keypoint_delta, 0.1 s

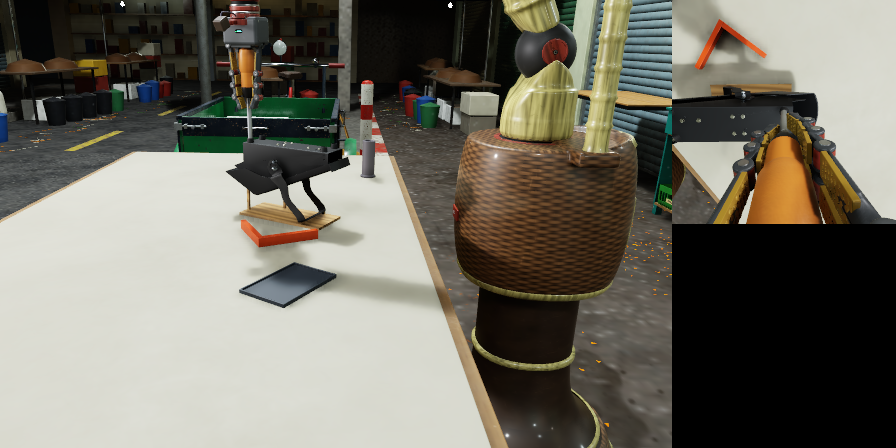R -196 132 1279, 1 100 2, -89 0 45, 25. Base. Camera 400, 0 31 95, 100 -1 0

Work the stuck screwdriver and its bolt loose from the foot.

R499497500486499508520500492 B500500500
